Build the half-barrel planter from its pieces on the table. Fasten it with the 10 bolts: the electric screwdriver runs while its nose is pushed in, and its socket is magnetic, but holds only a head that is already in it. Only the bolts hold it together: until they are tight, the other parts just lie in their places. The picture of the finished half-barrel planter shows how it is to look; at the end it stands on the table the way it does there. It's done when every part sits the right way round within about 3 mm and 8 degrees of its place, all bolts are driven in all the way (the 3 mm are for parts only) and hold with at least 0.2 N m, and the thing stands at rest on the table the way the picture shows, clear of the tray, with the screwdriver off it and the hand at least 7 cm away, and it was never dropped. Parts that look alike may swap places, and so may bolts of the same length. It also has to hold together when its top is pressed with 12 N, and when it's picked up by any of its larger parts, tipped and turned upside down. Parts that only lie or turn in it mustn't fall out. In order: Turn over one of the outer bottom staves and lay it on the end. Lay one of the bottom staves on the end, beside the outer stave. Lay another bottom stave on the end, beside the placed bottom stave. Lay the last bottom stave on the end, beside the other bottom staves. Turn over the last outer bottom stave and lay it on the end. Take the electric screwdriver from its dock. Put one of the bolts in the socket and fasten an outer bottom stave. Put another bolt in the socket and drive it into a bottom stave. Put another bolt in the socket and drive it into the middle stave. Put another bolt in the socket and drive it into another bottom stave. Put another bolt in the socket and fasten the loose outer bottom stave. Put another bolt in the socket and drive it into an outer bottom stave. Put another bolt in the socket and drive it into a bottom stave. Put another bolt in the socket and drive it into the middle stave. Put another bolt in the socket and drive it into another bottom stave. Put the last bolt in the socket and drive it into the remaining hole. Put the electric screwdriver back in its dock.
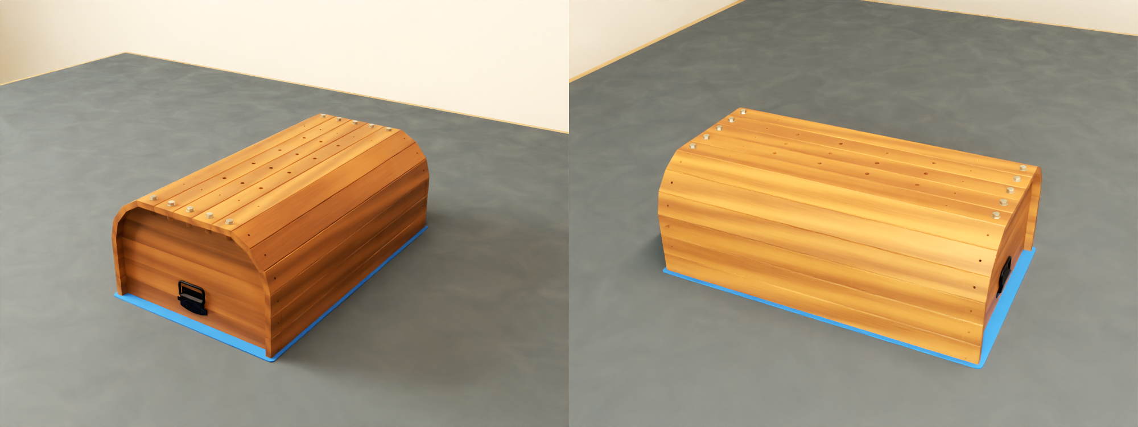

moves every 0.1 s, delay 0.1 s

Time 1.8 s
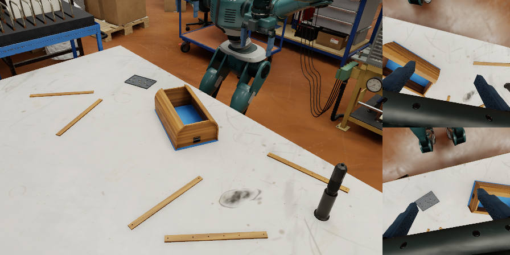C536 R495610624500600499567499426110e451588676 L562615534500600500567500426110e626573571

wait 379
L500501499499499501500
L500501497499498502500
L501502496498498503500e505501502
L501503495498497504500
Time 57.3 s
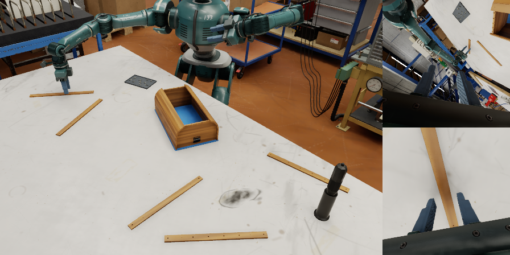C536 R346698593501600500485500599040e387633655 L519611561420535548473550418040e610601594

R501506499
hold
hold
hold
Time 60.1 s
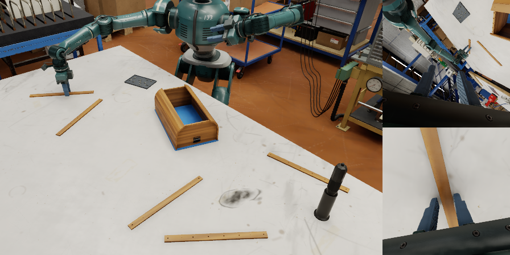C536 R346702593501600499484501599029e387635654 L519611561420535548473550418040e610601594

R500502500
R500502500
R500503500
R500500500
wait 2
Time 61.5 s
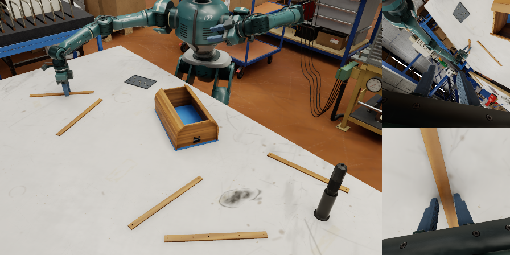C536 R346702593501600499484501599029e387635654 L519611561420535548473550418040e610601594

hold
R500500501500500500497
R500500501500500500496
R500500500500500500509
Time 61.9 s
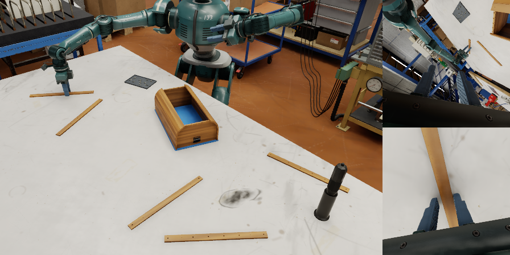C536 R346702592501600499484501599029e387635654 L519611561420535548473550418040e610601594

R500500499500500500497
R500500500500500500497
hold
R500500500500500500497
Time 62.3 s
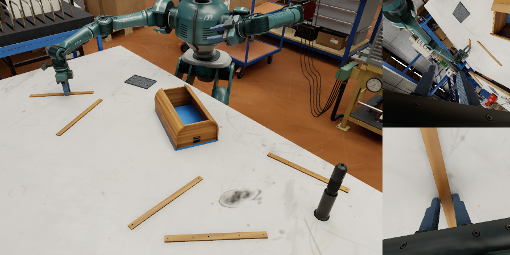C536 R346702592501600499484501599025e387635654 L520611561420535548473550418040e610601594

hold
hold
R500500500500500500497
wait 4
R500500500500500500496
R500500500500500500509
hold
hold
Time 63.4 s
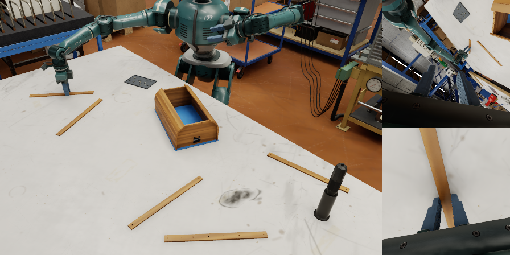C536 R346702592501600499484501599020e387635654 L520611561420535548473550418040e610601594

hold
hold
hold
R500500500500500500509
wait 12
R500499500
R500498501
R501493501
R502487501
R506478500
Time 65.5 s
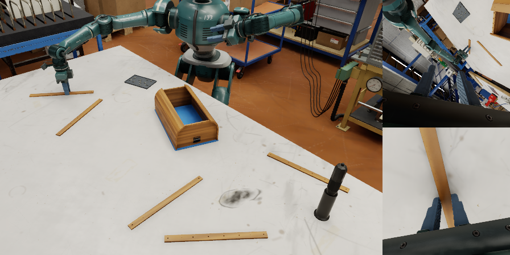C536 R346701593501600499484501599020e387634655 L519611561420535548473550418040e610601594

R510470499500499499500
R517462498499496497500
R525458497498492495500
R533457497496487491500
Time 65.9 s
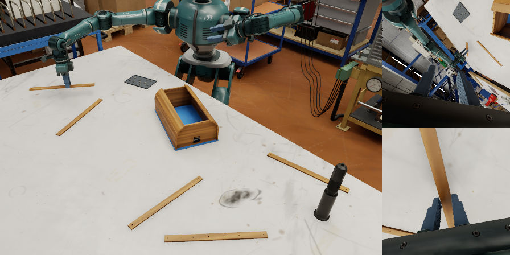C536 R350689592503600499482502598020e386629659 L519611561420535548473550418040e610601594

R540459496494481487500
R544463496491477485500
R547466496489475484500
R549468496487474483500
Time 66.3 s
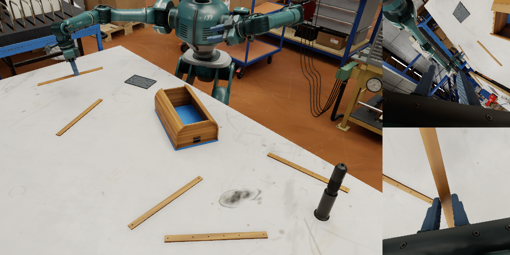C536 R366672591519598493459515590020e384624664 L520611561420535548473550418040e610601594

R551469494484473483500
R554470494482473483500
R556470494480474483500e498501509
R555471494478476484500
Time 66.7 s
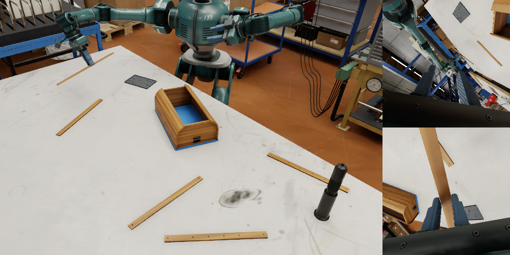C536 R384660589542590485438540568020e383625669 L519611561420535548473550418040e610601594

R554473494477478485500
R553475494476479486500
R553474493474480486500
R554474493472482486500
